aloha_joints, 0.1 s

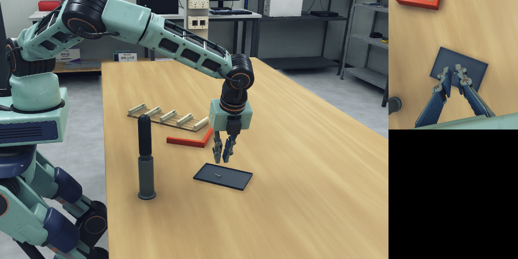R joints 62 62 53 79 -29 66 -100, 529 -221 832, 0 35 -94, 100 -3 -1, 12. Torso joints 306. Base. Camera 230 -1149 1330, 21 89 -40, 97 -22 2
[1.090, 1.088, 0.918, 1.379, -0.514, 1.156, -1.747, 0.09, 0.306, 0.000, 0.000, 0.000]

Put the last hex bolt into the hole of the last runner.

[1.025, 1.213, 0.952, 1.158, -0.533, 1.399, -2.046, 0.09, 0.306, 0.000, 0.000, 0.000]
